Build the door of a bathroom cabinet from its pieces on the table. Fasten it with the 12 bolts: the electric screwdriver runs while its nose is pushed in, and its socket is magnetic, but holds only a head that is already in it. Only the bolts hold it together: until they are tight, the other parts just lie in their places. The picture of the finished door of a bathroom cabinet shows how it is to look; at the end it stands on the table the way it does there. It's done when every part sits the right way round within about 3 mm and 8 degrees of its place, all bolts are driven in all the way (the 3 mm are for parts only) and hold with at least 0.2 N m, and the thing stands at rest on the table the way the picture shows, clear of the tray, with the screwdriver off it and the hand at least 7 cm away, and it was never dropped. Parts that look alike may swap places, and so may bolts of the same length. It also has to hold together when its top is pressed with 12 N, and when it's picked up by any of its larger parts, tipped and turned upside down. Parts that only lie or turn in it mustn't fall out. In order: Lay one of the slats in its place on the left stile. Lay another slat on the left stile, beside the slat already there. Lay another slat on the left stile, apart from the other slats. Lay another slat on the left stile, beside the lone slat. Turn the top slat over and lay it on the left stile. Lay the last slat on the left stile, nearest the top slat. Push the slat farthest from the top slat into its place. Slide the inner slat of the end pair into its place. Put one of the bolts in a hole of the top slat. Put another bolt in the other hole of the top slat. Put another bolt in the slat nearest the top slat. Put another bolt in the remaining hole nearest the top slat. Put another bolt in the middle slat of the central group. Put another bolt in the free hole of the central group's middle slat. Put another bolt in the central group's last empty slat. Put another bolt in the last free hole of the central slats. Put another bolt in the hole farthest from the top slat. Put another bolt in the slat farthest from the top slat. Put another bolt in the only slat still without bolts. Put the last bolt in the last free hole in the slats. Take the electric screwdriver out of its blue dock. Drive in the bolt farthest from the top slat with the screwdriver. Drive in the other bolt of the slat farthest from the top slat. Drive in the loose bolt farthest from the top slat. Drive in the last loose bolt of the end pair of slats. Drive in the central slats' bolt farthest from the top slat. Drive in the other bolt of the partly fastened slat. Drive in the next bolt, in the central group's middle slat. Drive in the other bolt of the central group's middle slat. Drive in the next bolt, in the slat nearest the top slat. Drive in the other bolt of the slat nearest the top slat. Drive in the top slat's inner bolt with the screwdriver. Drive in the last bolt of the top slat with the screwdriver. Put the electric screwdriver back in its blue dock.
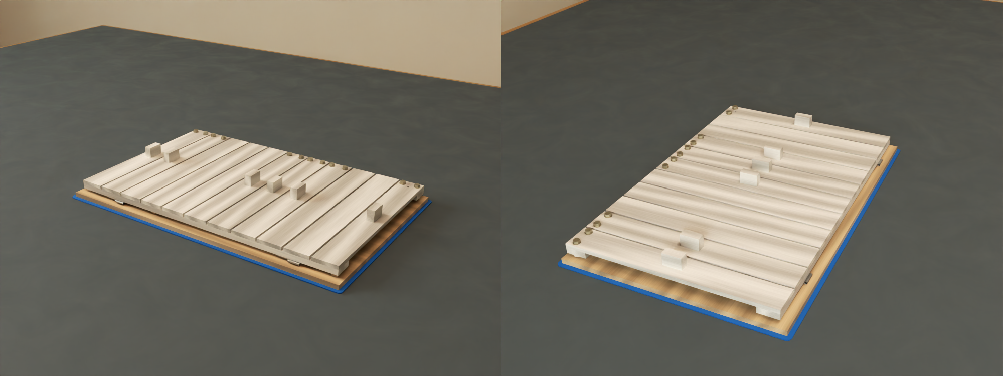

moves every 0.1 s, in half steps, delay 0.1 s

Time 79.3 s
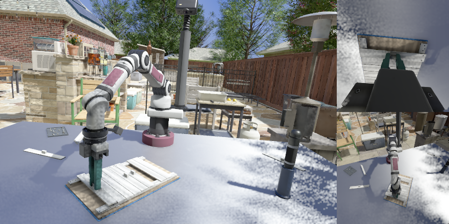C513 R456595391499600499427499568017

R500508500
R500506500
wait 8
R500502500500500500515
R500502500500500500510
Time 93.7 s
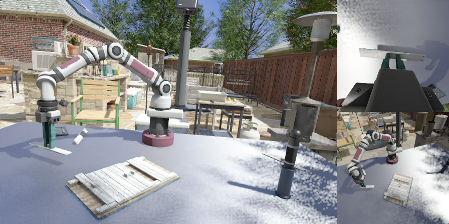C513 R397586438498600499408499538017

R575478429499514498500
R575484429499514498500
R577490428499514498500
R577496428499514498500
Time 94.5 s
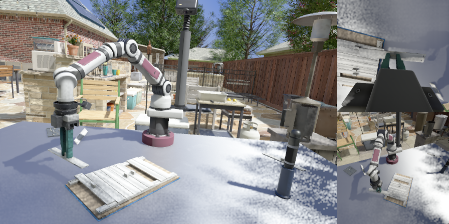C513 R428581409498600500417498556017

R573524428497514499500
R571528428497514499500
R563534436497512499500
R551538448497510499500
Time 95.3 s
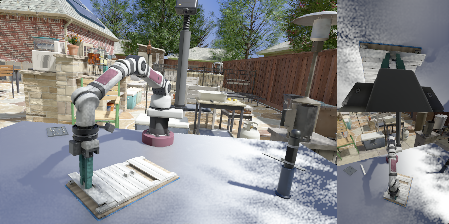C513 R451593387499600500426499568017

R499506498500500500500
hold
hold
hold
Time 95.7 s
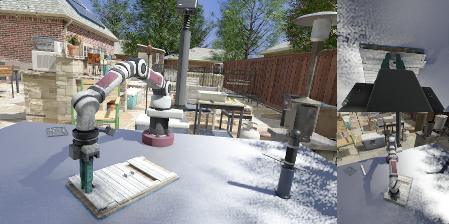C513 R451594386499600499427500568017

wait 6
R500502500
R500504500500498500500
R500508500
R498510501498498501500
R500508500
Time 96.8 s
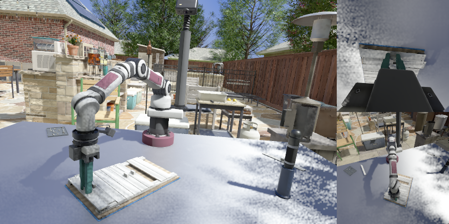C513 R451595386499600499426500567017

R500508500
hold
hold
hold
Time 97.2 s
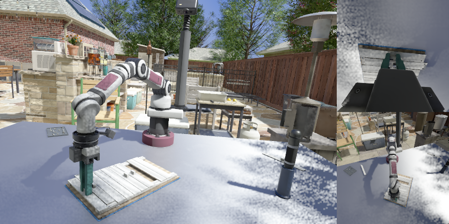C513 R451596386499600498426500567017

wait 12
R500502500500500500515
R500502500500500500510
hold
hold
hold
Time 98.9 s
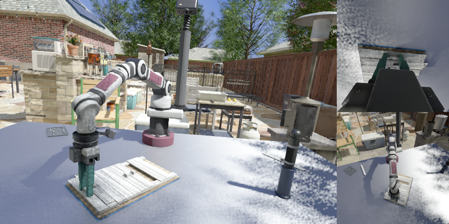C513 R451596386499600498426500567028

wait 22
R500500500
R500494500
R499486503
R494476511500498500500
R489468525500494500500
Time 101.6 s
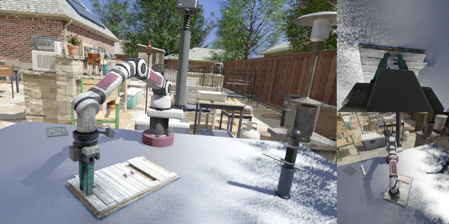C513 R451595386499600498426500567027

R480462544500490500500
R470460564502486499500
R462464581502484499500
R459470589503482501500
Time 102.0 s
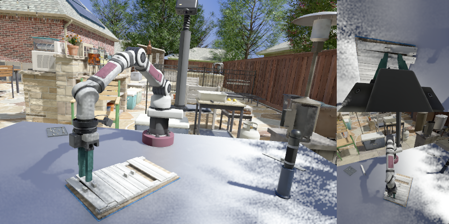C513 R447588394499600497422501562027

R457478594503480501500
R456482597503480501500
R456484597504480500500
R458486596504478500500
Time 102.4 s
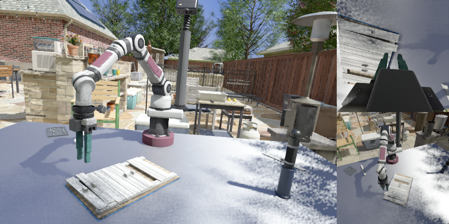C513 R439583412499600497414501551027

R458488596503478501500
R456490597503480501500
R454494598504480500500
R455498599504480500504
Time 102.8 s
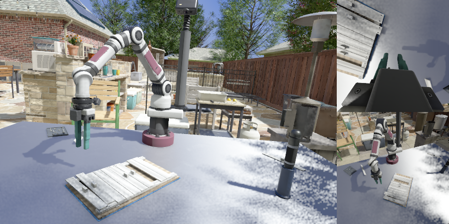C513 R430580431499600497408500538027

R455502599503478501500
R455504599503478501500
R457508599503480501497
R457512599503480501500
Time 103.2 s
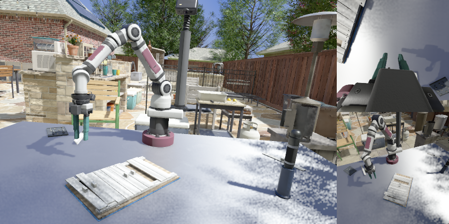C513 R420580454499600498402500522031

R456516597503480501500
R456518597503480501500
R456522597503480501500
R455524595503480501500
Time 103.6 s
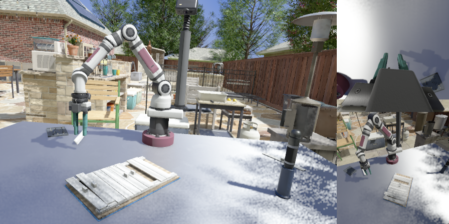C513 R412583471500600497401500510028

R455528595503478501500
R457530594503480503500
R462530585503482503500
R466528575503484501500
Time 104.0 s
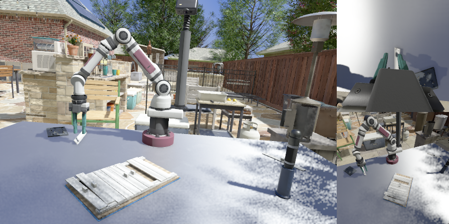C513 R404588490500600498400500496028

R475524555503488501500
R482518539503492501500
R489510520
hold
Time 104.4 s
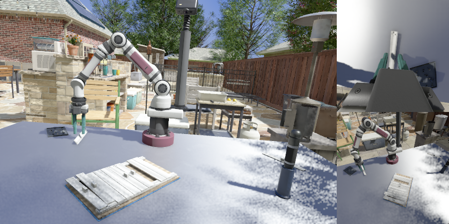C513 R398593502500600498401500487028

hold
hold
hold
hold
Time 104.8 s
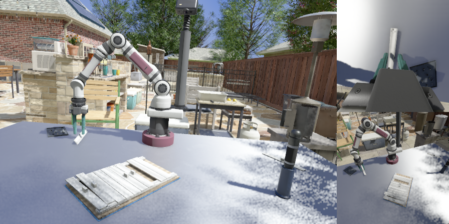C513 R398594502500600499401500487028

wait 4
R500502500
R500506500
R500512500
R499518503
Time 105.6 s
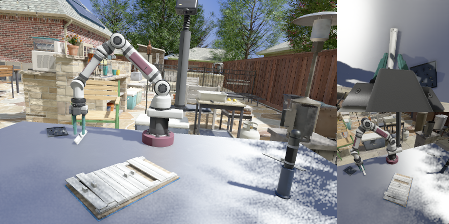C513 R398595502500600499401500487028

R499518503
R500514500
R500506500
hold
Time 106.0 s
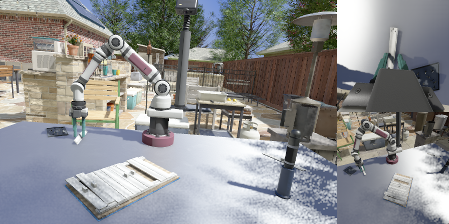C513 R398598502500600499401500487028

hold
R500500500501500502485
hold
R500500500500500500500
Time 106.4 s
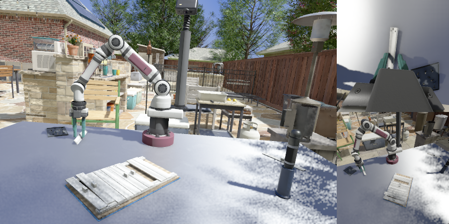C513 R398598503499600499401499487028

hold
R500500500500500500497
hold
R500498500500500500495
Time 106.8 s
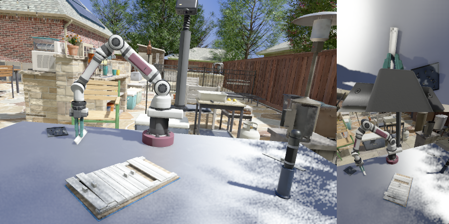C513 R398598503499600499401499486010

R500496500500500500495
R497500499
R500498500
R500498500
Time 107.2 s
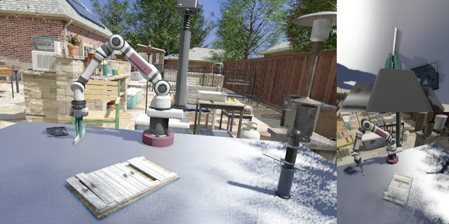C513 R398597502499600499401499486003

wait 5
R500498500
R502494499500502500500
R503486497501504502500
R506478489502510504500
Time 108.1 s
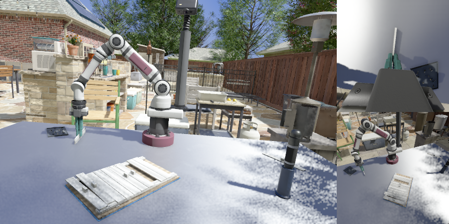C513 R398596502499600499401499487003

R511472482502518505500
R517474475503528507500
R521476469504534509500
R522480466503536512500
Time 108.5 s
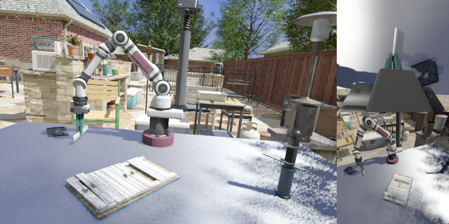C513 R400591499495600501400495499003

R522484466503536512500
R524490465505536511500
R525494467505536511500
R525498467505536511500
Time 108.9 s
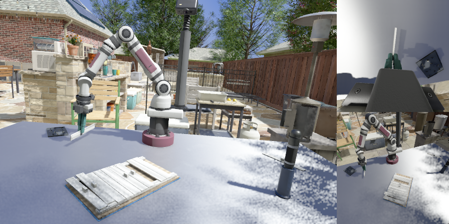C513 R404588492487599507404486524003

R522502466502538510500
R523508468502538510500
R525512467505536511500
R525514467505536511500
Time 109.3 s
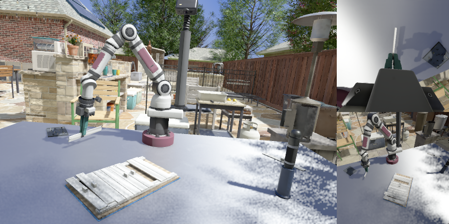C513 R410588485481597515416476549003

R525518467503536512500
R523522468503536512500
R522526470502534510500
R518528477502526505500
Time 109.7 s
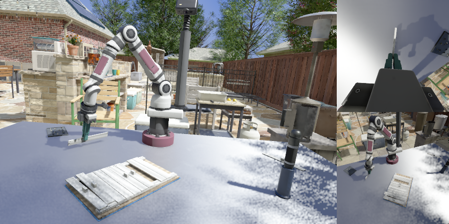C513 R414592479478595522431469565003

R513526485502518504500
R507518492
R503510497498502501510
R500504500498500501500
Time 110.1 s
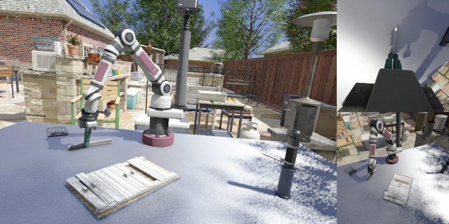C513 R417597475478594527442465574003

hold
R500500500
hold
R501502497
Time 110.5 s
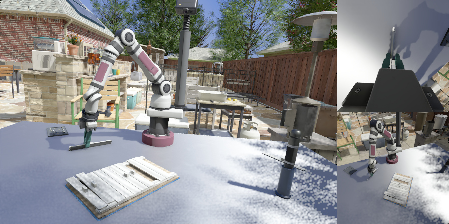C513 R417597475478594526442466574013

R505506496
R507510492
R508510490
R509506485
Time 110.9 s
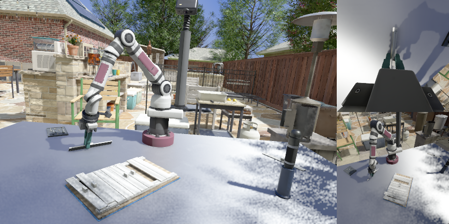C513 R418598474478594526442466574013

R510504484
R509502487
R507498490
R505492496
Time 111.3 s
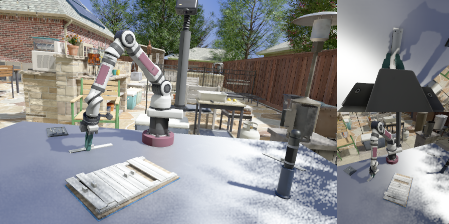C513 R419599471478594526442465574013

R503486501499500498500
R502472505493500494500
R504462509487500491504
R507462515480500485500
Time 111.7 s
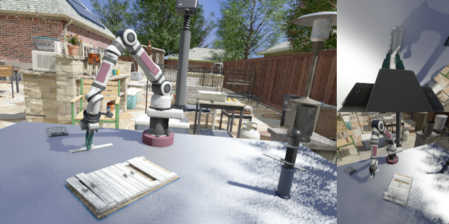C513 R420596471479595525442468575013

R508474518476500480506
R508494518475500478500
R507510516476500480500
R506518513483500486500
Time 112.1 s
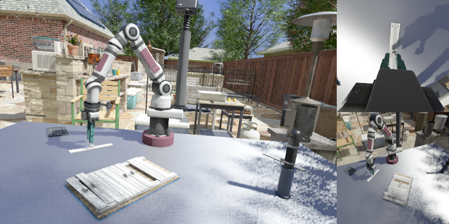C513 R422591475491599509439487578019

R504518509489500490500
hold
R501504502497500499500
hold
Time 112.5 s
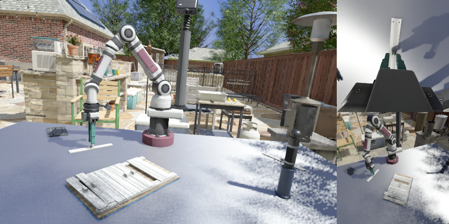C513 R422594477499600500439499579019

hold
hold
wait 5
R500502500
R500506500
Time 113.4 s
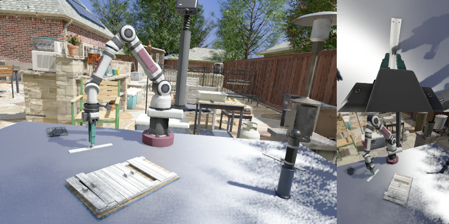C513 R422594477498600499439499579019

R500512500
R500516500
R500518500
R498518501
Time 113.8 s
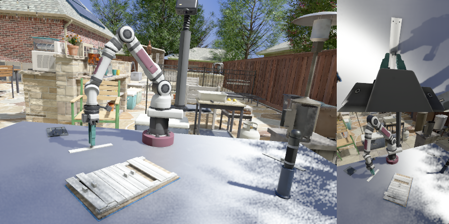C513 R422596477499600499439500579019

R498514501
R500510500
hold
hold
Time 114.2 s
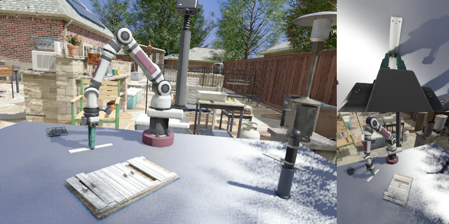C513 R422600477499600499439500579019

hold
R501500502500500500481
hold
R500500500
hold
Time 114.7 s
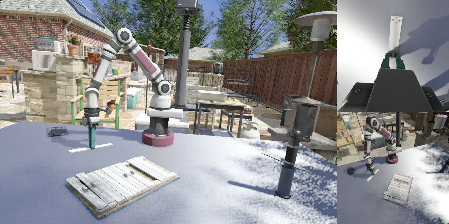C513 R422600477499600499439500579010

hold
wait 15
R501492497500502500500
R504484494500504500500
R515472484500510500500
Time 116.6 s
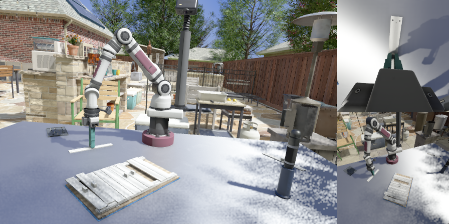C513 R422599477498600499439500579007

R526462471500518500500
R541454455500528500500
R554454445499534498500
R563460441499538498500
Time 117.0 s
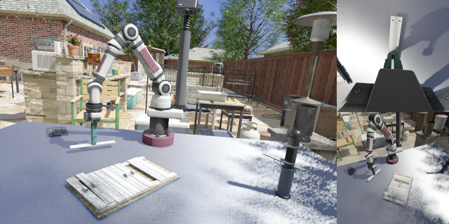C513 R429590470497600500452498588007

R569466440498540496500
R573470443498542496500
R576474444498542496500
R577480448498542496500
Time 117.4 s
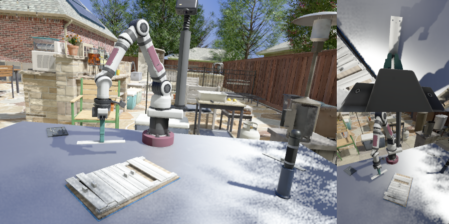C513 R441584460497600501475499597007

R581486450498542496500
R583490456497540499500
R585494459497542499500
R585500464498542496500
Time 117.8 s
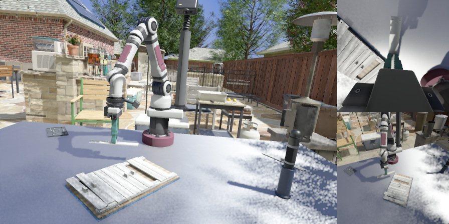C513 R457581450497600501503499600007

R585506466498542496500
R587510469498540496500
R587514474498542496500
R589520478498542496500
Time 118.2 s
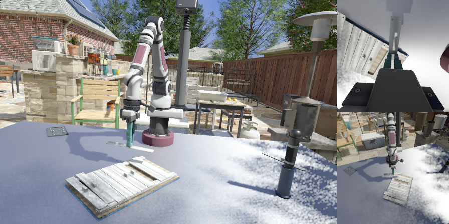C513 R474581443497600501532500595007

R588526480499540498500
R581532485499538498500
R570534490498534496500
R552534494498526496500
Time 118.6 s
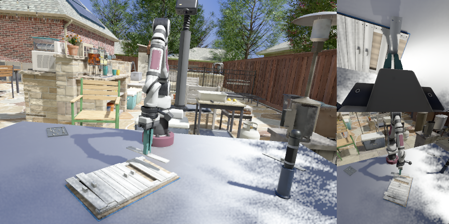C513 R491586439498600502557500582007

R535532495499516498500
R519524498499508498500
R506516499
hold
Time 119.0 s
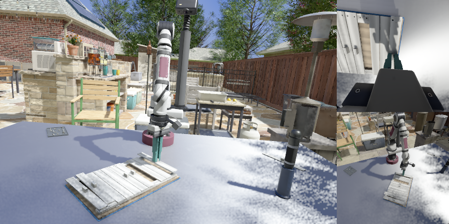C513 R499593438499600501568500574007

hold
R500500500
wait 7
R500502500
R500504500
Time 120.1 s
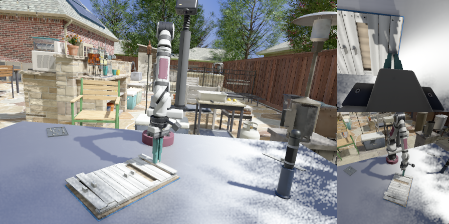C513 R500594439499600501568500574007

R500508500
R500510500502502499500
R500510500
R500508500500500500500
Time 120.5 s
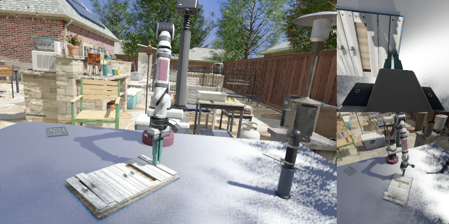C513 R500595439500600502568499573007

hold
R500504500
hold
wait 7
R500502500500500500514
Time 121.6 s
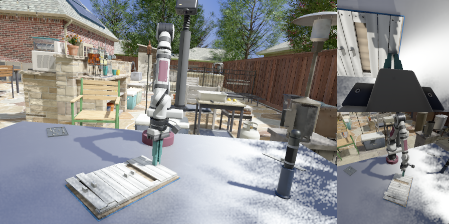C513 R499596438499600502568499573007

R500502500500500500510
hold
hold
hold
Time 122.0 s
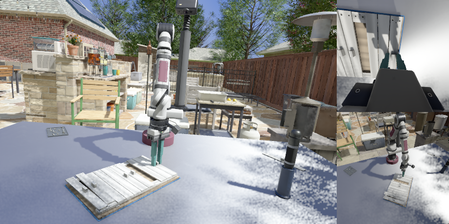C513 R499596439499600502568499573017

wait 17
R500498500
R502492499
R503486501
R512478503499496498500
